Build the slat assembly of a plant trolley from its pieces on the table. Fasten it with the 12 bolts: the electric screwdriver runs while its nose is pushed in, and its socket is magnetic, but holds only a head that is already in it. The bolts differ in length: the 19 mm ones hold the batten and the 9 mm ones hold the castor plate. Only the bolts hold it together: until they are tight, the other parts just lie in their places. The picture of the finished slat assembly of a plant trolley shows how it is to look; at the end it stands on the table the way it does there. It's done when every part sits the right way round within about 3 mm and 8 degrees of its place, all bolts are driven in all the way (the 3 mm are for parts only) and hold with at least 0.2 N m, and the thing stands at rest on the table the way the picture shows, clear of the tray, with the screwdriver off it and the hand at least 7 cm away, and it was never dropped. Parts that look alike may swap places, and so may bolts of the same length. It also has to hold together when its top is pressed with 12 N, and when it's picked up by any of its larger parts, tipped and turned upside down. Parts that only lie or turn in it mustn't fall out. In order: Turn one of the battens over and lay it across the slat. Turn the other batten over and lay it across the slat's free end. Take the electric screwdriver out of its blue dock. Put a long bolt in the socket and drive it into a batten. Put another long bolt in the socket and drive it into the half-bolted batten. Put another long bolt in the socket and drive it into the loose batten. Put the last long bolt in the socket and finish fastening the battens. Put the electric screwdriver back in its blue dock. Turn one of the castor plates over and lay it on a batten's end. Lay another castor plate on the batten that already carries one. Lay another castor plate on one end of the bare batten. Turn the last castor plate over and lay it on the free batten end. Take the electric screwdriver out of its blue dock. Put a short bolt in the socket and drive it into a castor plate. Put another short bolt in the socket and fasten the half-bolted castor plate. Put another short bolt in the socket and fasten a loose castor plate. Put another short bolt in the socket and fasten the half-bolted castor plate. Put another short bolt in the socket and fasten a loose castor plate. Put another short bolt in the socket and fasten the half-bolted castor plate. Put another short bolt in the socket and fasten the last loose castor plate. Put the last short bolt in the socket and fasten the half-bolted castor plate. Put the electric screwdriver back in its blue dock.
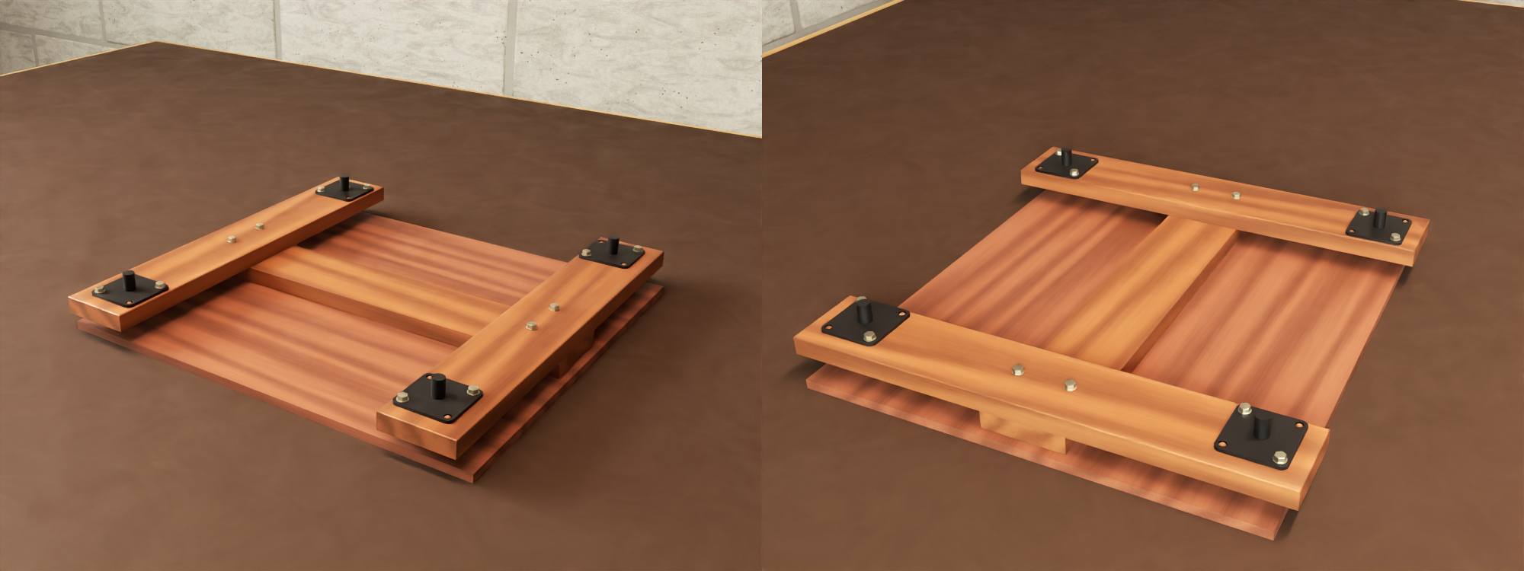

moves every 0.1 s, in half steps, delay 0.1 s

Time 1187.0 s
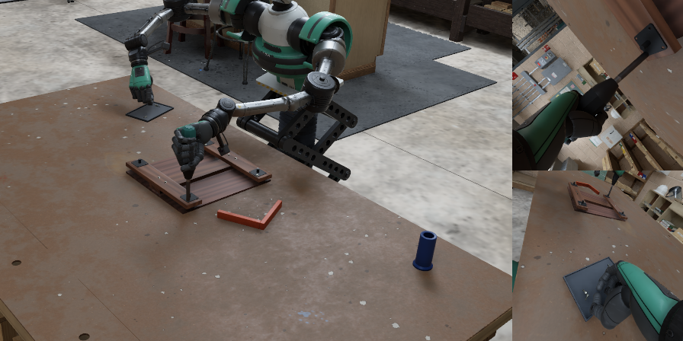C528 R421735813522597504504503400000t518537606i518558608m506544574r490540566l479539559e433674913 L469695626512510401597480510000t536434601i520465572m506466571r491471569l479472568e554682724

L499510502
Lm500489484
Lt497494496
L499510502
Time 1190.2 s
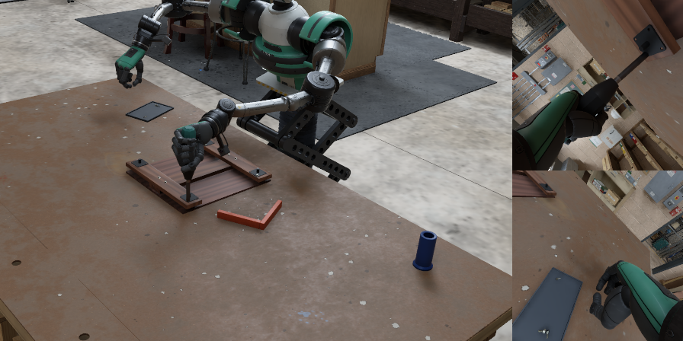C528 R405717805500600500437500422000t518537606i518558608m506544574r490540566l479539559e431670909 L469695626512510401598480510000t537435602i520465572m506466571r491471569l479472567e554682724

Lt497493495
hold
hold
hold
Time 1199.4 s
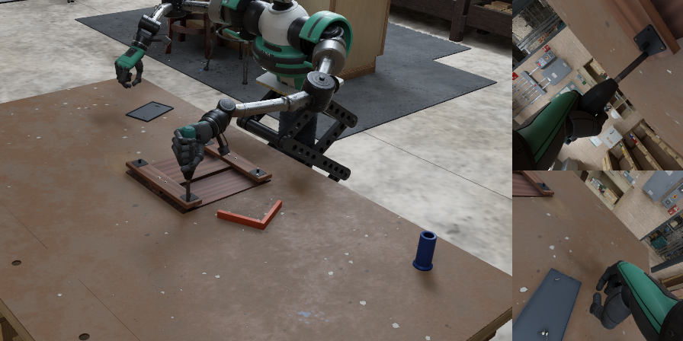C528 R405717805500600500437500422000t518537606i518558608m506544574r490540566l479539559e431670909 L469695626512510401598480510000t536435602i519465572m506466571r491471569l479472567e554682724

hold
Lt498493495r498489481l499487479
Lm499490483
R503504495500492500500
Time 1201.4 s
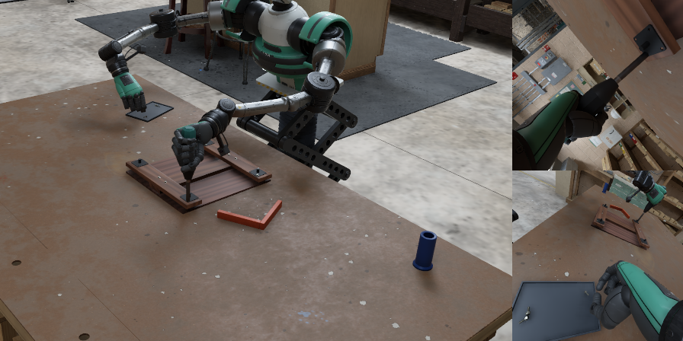C528 R415731788519597513551501414000t518537606i518558608m506544574r490540566l479539559e425680876 L469695626512511401598480510000t536435602i520465572m506466571r491471569l479472567e554682724

Lr499489482
hold
Lm500490483
hold
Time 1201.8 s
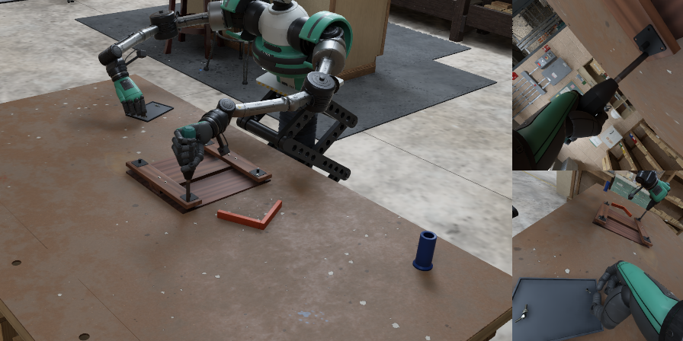C528 R415735787519597513552501415000t518537606i518558608m506544574r490540566l479539559e425681875 L469695626512510401598480510000t536435602i520465572m506466571r491471569l479472567e554682724

hold
hold
hold
hold
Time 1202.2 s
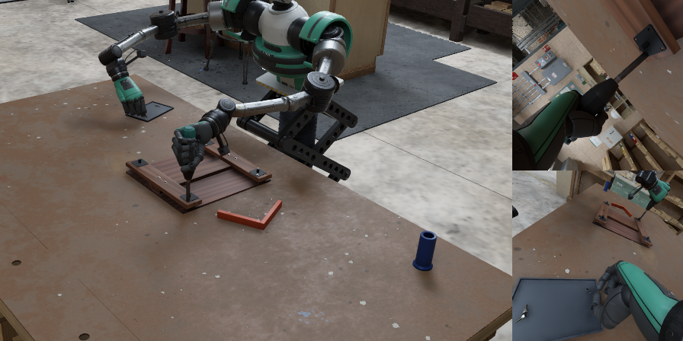C528 R415735787519597513552501415000t518537606i518558608m506544574r490540566l479539559e425681875 L469695626512510401598480510000t536435602i520465572m506466571r491471569l479472567e554682724

hold
hold
hold
hold
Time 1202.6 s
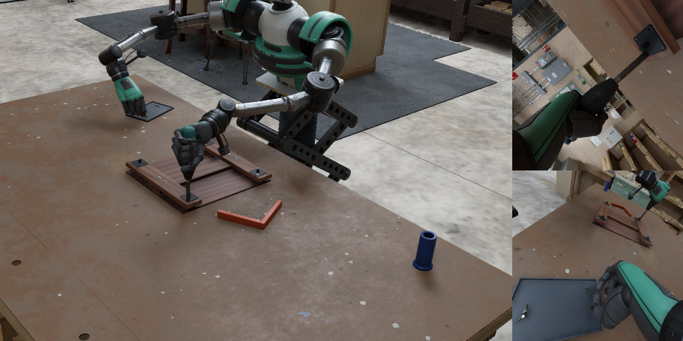C528 R415735787519597513552501415000t518537606i518558608m506544574r490540566l479539559e425681875 L469695626512510401598480510000t536435602i520465572m506466571r491471569l479472567e554682724

hold
Lt498493496
Lm499490483l499487480
hold
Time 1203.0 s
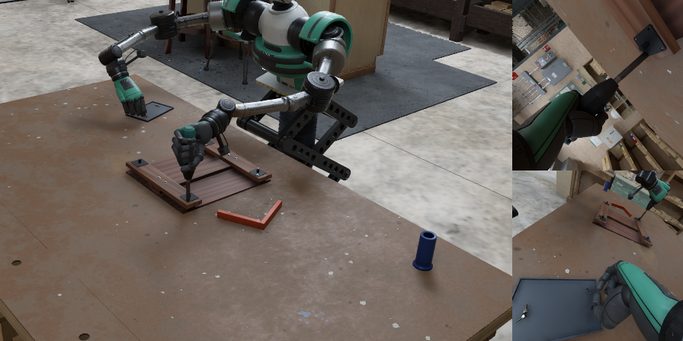C528 R415735787519597513552501415000t518537606i518558608m506544574r490540566l479539559e425681875 L469695626512510401598480510000t537435602i520465572m506466571r491471569l479472567e554682724

hold
hold
hold
hold
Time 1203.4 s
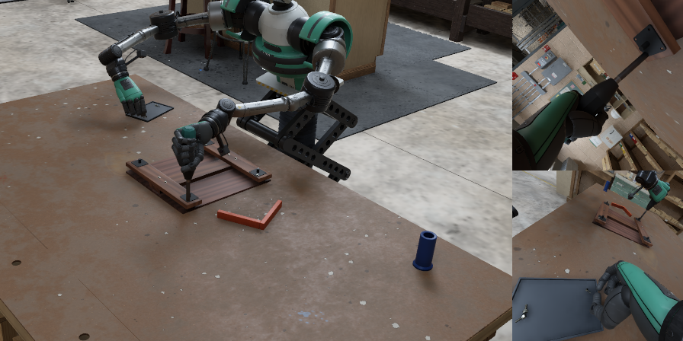C528 R415735787519597513552501415000t518537606i518558608m506544574r490540566l479539559e425681875 L469695626512511401598480510000t537435602i520465572m505466572r491471569l479472568e554682724

Lm500490483
Lt497493496
hold
hold
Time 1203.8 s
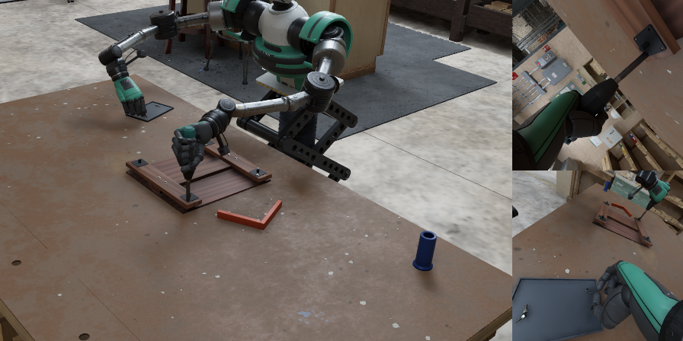C528 R415735787519597513552501415000t518537606i518558608m506544574r490540566l479539559e425681875 L469695626512511401598480510000t537435602i520465572m505466572r491471569l479472568e554682724

Ll498487480
hold
hold
hold
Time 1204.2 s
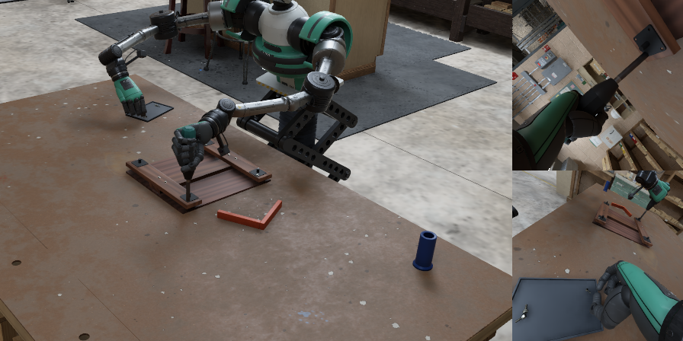C528 R415735787519597513552501415000t518537606i518558608m506544574r490540566l479539559e425681875 L469695626512511401598480510000t537435602i520465572m505466572r491471569l479472568e554682724

hold
Lm501490483
hold
R505504503
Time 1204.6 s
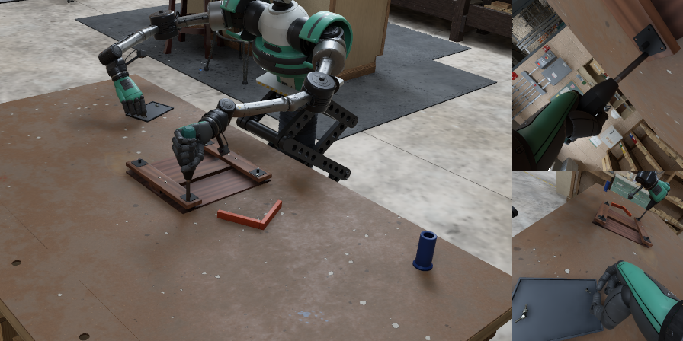C528 R415735787519597513552501415000t518537606i518558608m506544574r490540566l479539559e425681875 L469695626512511401598480510000t537435602i520465572m506466571r491471569l479472568e554682724

R515510509
R517514510500502500500
R510516506
R504514505 Lm500490483
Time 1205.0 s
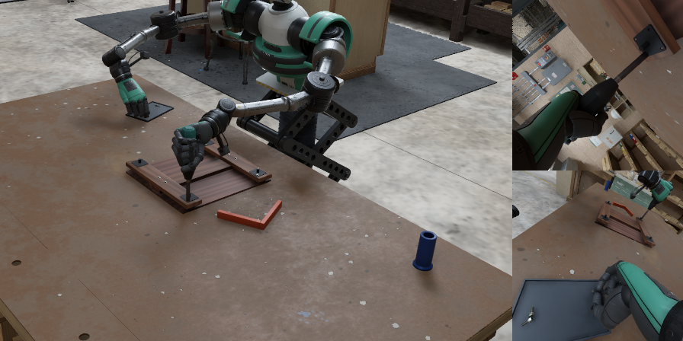C528 R418737789519597513551501414000t518537606i518558608m506544574r490540566l479539559e425682878 L469695626512510401598480510000t537435602i520465572m506466571r491471569l479472568e554682724

R499512506 Li502492480
R496510507
R494508506
Lr500489481
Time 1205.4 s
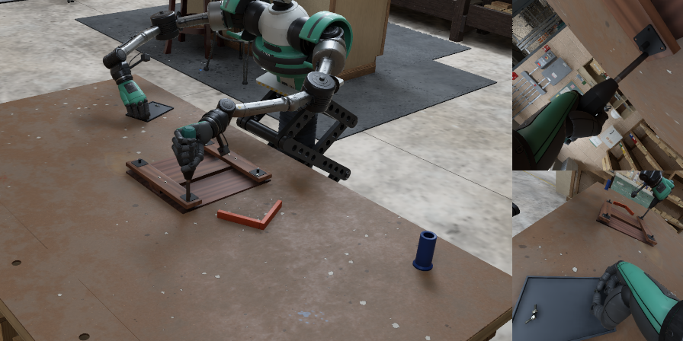C528 R418739790519597513551501414000t518537606i518557608m506544574r490540566l479539559e426683879 L469695626512511401598480510000t537435602i520465572m506466571r491471569l479472568e554682724

hold
hold
Rt500499501
hold
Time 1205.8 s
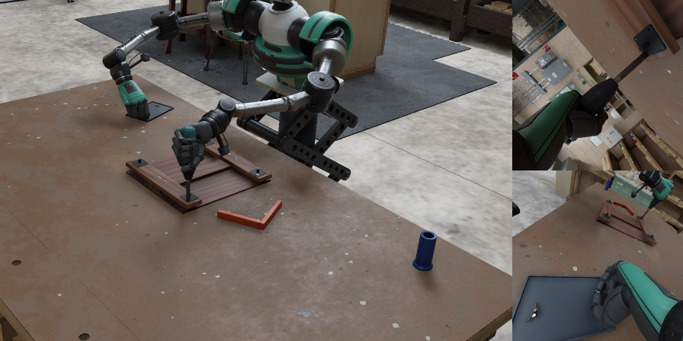C528 R417739791519597512551501414000t518537606i518557607m506544574r490540566l479539559e426683879 L469695626512510401598480510000t537435602i520465572m506466571r492471569l479472568e554682724

Lr499489482
Lm499490483
hold
Rt499499501
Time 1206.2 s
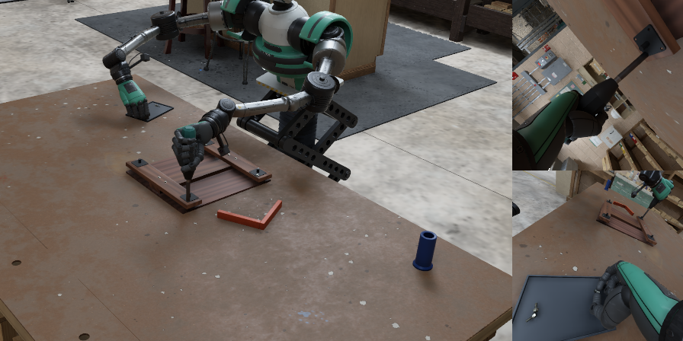C528 R417739791519597512551501414000t518537606i518557607m506544574r490540566l479539559e426683879 L469695626512510401598480510000t537435602i520465572m505466571r492471569l479472568e554682724

hold
R497508501t500504501i501496501
hold
Ri501495500 Lm500490483r498489482
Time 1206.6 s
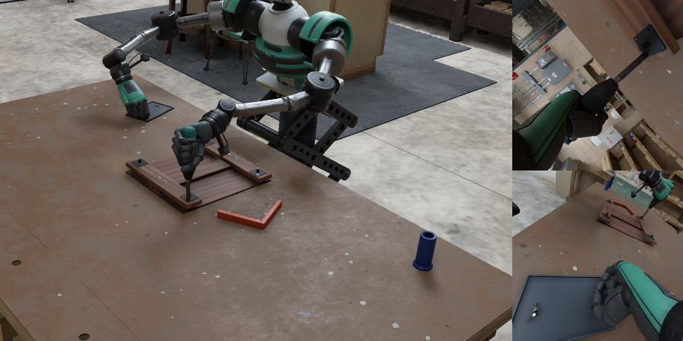C528 R417739791519597512551501414000t518538606i519557608m506544574r490540566l479539559e426683879 L469695626512510401598480510000t537435602i520465572m505466572r492471569l479472568e554682724

Rt500503500i500496500
Rt500500499i500499499
R500510500t500502498i500497498m500500497r500500497l500500498
hold
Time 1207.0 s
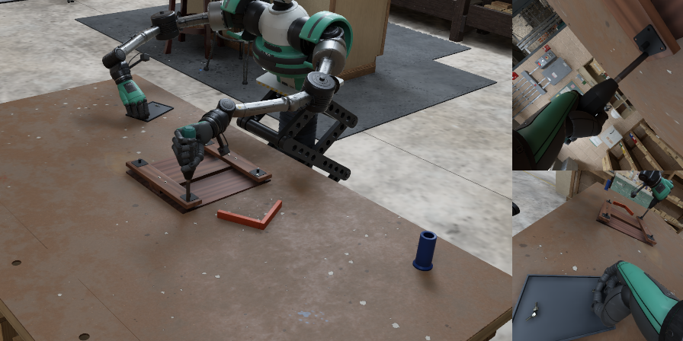C528 R417739791519597512551501414000t518540606i519553608m506544574r490540566l479539559e426683879 L469695626512510401598480510000t537435602i520465572m505466572r491471569l479472568e554682724

Rm500500497r500500497l500500497
Rm500500497r500500497
Rm500500497l501501498 L497514501
Rm500500497r500500497l501501498
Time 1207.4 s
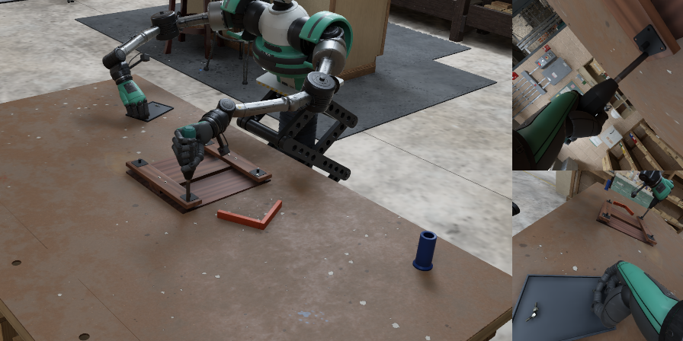C528 R417739791519597512551501414000t518540605i519553607m507544570r490540562l479539556e426683879 L469695626512510401598480510000t537435602i520465572m505466572r491471569l479472568e554682724

Rm500500497r500501497l500501498
Rm500500497l500500498 Lm501490483
Rm500500497r500501498l500501498 Lr499489481
hold
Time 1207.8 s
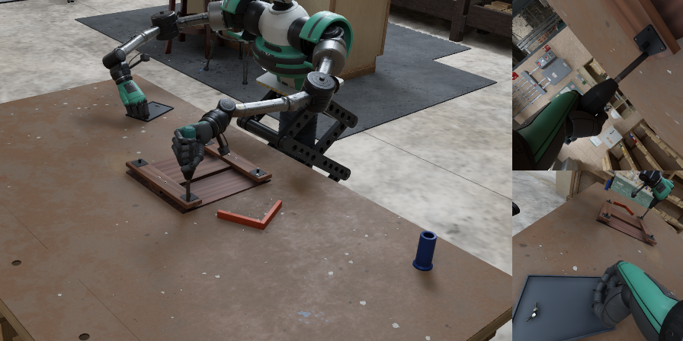C528 R417739791519597512551501414000t518540605i519553607m507544566r490541559l479540553e426683879 L469695626512510401598480510000t537435602i520465572m506466572r491471569l479472568e554682724

Rr500501499 Lt497493495
Rr500501499
Rr500501499 L499512502
hold
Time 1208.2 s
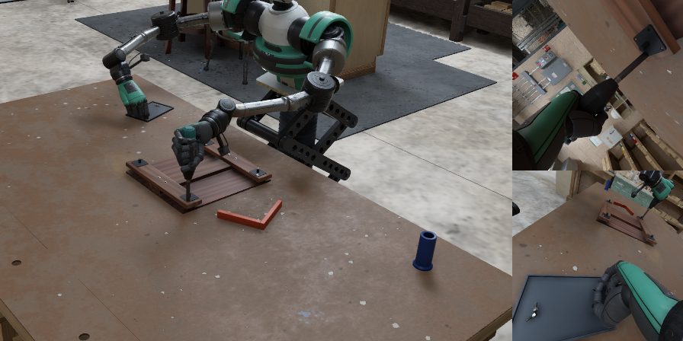C528 R417739791519597512551501414000t518540605i519553607m507544565r490542558l479541552e426683879 L469695626512510401598480510000t536434601i520465572m506466571r491471569l479472567e554682724

Lm500490483
Lt497493497
hold
hold
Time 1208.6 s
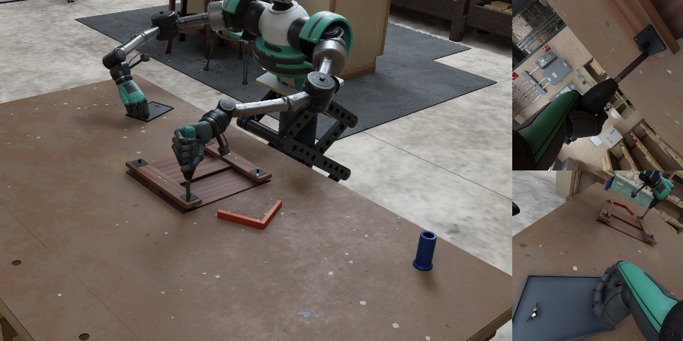C528 R417739791519597512551501414000t518540605i519553607m507544565r490542557l479541552e426683879 L469695626512510401598480510000t536435602i520465572m506466571r491471569l479472568e554682724

Lt497493496
Le497518505
L497510501r499489482
L498508499
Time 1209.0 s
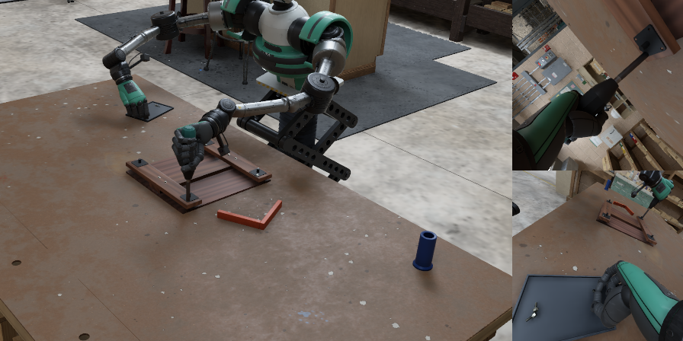C528 R417739791519597512551501414000t518540605i519553607m507544565r490542557l479541552e426683879 L469695626512510401598480510000t537435602i520465572m506466571r491471569l479472567e554683724

L497504501m499490483
L497504501
hold
Lt498493495
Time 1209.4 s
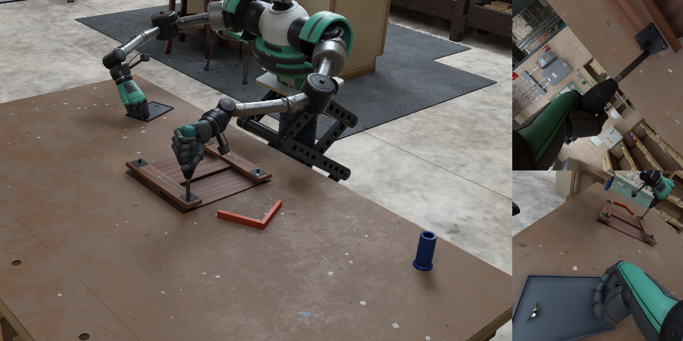C528 R417739791519597512551501414000t518540605i519553607m507544565r490542557l479541552e426683879 L469695626512510401597480510000t537435602i520465572m505466571r491471569l479472568e554684725

hold
hold
hold
Lm500490483
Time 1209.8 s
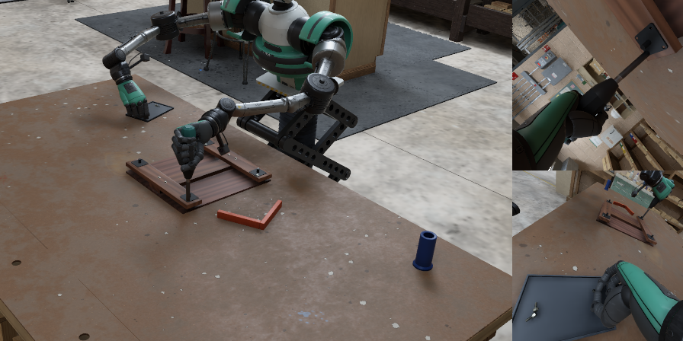C528 R417739791519597512551501414000t518540605i519553607m507544565r490542557l479541552e426683879 L469695626512510401597480510000t537435601i520465572m505466571r491471569l479472568e554683724

Lt497493496
L499510502
L497512501l499487479
L497512501
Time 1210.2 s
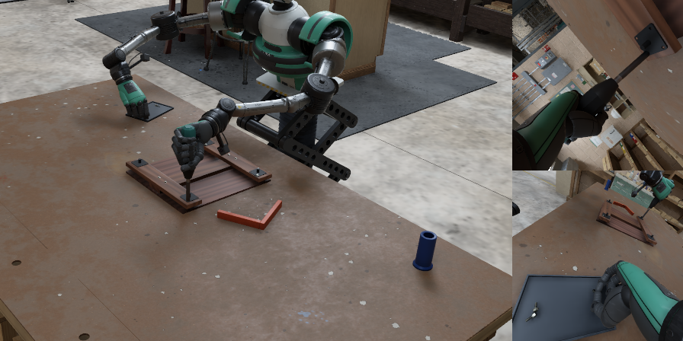C528 R417739791519597512551501414000t518540605i519553607m507544565r490542557l479541552e426683879 L469695626512510401597480510000t537435601i520465572m505466571r491471569l479472568e554684724

hold
L497512501
hold
hold
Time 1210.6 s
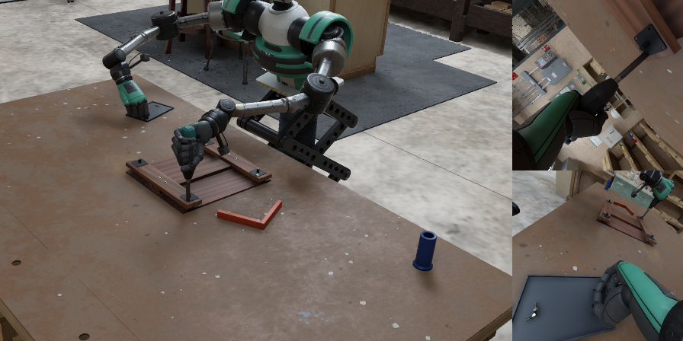C528 R417739791519597512551501414000t518540605i519553607m507544565r490542557l479541552e426683879 L469695626512510401597480510000t537435602i520465572m505466571r491471569l479472567e553684725

Ll498487480
Lm500490483
Le500516504
hold
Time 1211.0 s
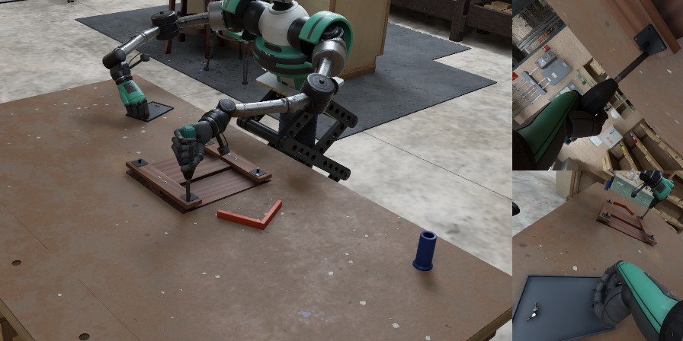C528 R417739791519597512551501414000t518540605i519553607m507544565r490542557l479541552e426683879 L469695626512510401597480510000t537435602i520465572m505466571r491471569l479472567e553684725

L497512501
hold
hold
L497512501
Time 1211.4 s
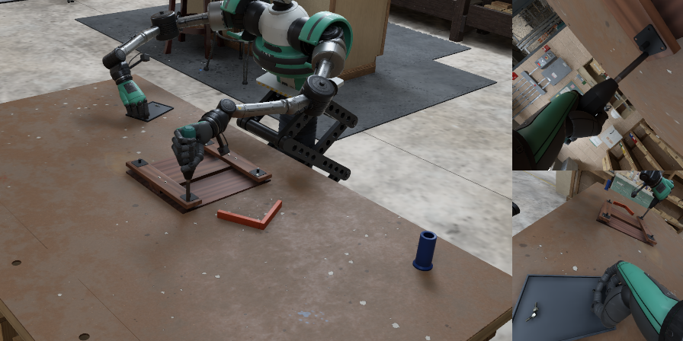C528 R417739791519597512551501414000t518540605i519553607m507544565r490542557l479541552e426683879 L469695626512510401597480510000t537435602i520465572m505466571r491471569l479472567e553685725

hold
hold
hold
hold
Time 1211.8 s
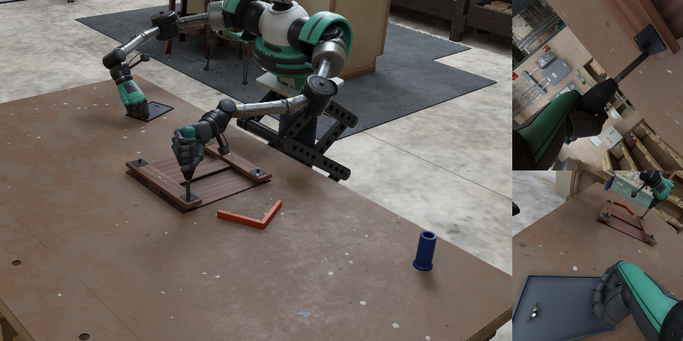C528 R417739791519597512551501414000t518540605i519553607m507544565r490542557l479541552e426683879 L469695626512510401597480510000t537435602i520465572m505466571r491471569l479472567e553685725

hold
hold
hold
hold
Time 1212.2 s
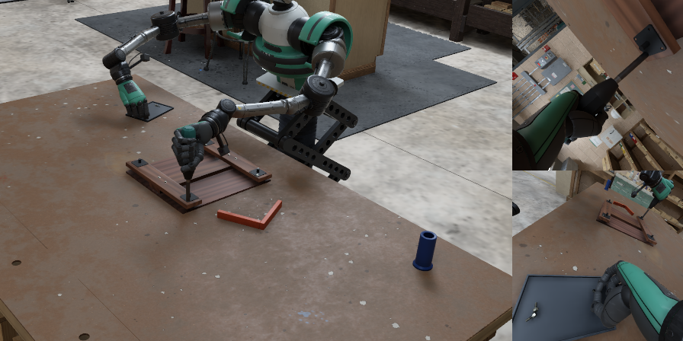C528 R417739791519597512551501414000t518540605i519553607m507544565r490542557l479541552e426683879 L469695626512510401597480510000t537435602i520465572m505466571r491471569l479472567e553685725

hold
Li501491480
hold
hold
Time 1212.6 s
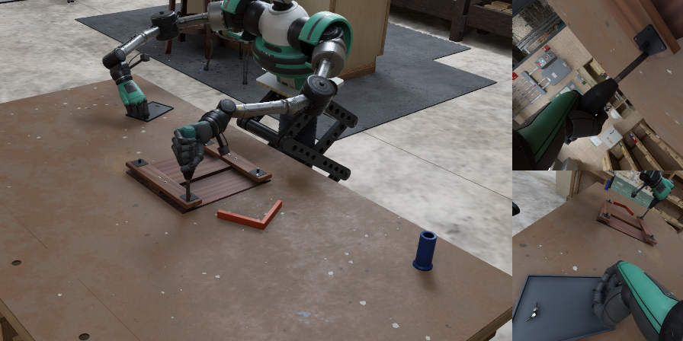C528 R417739791519597512551501414000t518540605i519553607m507544565r490542557l479541552e426683879 L469695626512510401597480510000t537435602i519465572m505466571r491471569l479472567e553685725

hold
hold
hold
hold
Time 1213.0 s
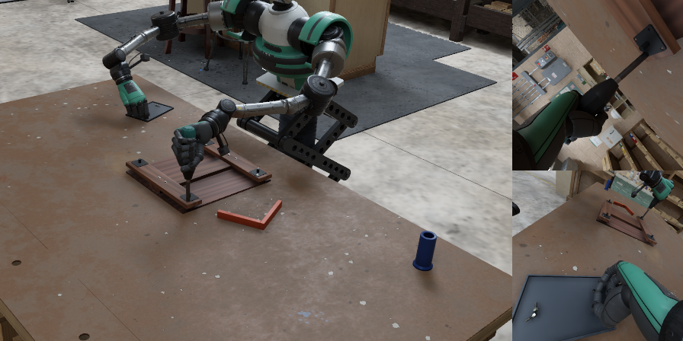C528 R417739791519597512551501414000t518540605i519553607m507544565r490542557l479541552e426683879 L469695626512510401597480510000t537435602i519465572m505466571r491471569l479472567e553685725

hold
Lm501490483
hold
hold
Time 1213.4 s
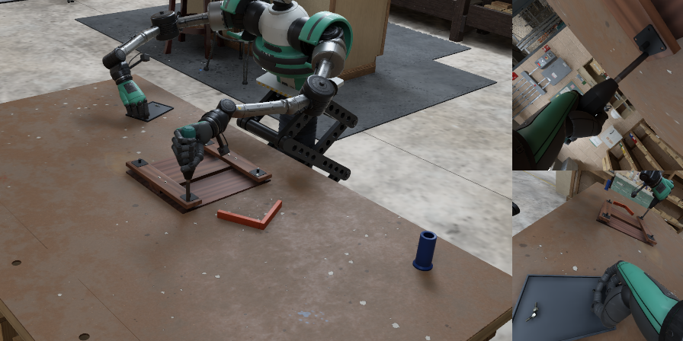C528 R417739791519597512551501414000t518540605i519553607m507544565r490542557l479541552e426683879 L469695626512510401597480510000t537435602i519465572m506466571r491471569l479472567e553685725

hold
Rt499503499 Li502492480
hold
hold
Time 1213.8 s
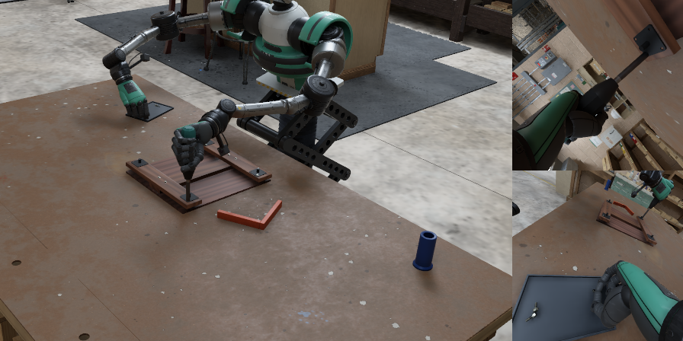C528 R417739791519597512551501414000t518540605i519553607m507544565r490542557l479541552e426683879 L469695626512510401597480510000t537435602i520465572m506466571r491471569l479472567e553685725

Lm500489483
R498502499 L501510498503500502500
R497494501 L505508496504500505500
R498480499t500503499 L506506494506500506500
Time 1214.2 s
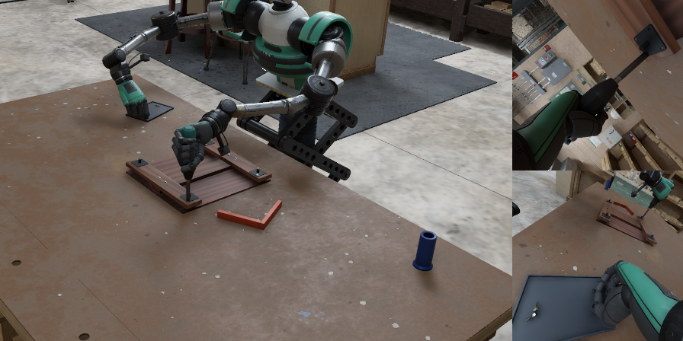C528 R417739791519597513551501414000t517540605i519553607m507544565r490542557l479541552e426683879 L469695625512512401598481510000t537435602i520465572m506466571r491471569l479472567e553685725

R501468498i501497498 L508506495506500506500
R504468498 L510506495507500509500
R503472499t501502499 L514508492509500512500
R500482500 L516510489511500513500
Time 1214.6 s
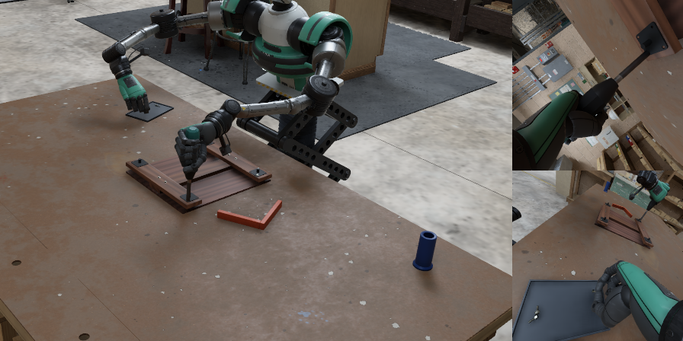C528 R417734790519597513551501414000t517541606i519553608m507544565r490542557l479541552e425681880 L471695624511516402598485509000t537435602i520465572m506466571r491471569l479472567e555685724

L517510487512500512500m499489483
L517510487512500512500
L516510489511500513500
L516510489511500513500
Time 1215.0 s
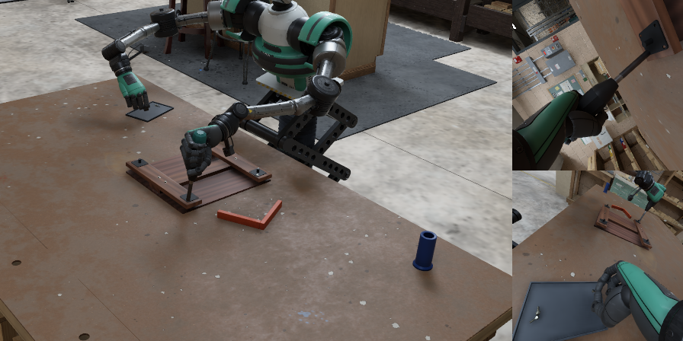C528 R417731791519597513551501414000t517540606i520553607m507544565r490542557l479541552e425681880 L474697621509525404600495508000t537435602i520465572m505466571r491471569l479472567e557685724

L517510487512500512500
L514508488512500512500t497493497
L511506490510500511500
L510502492508500510500
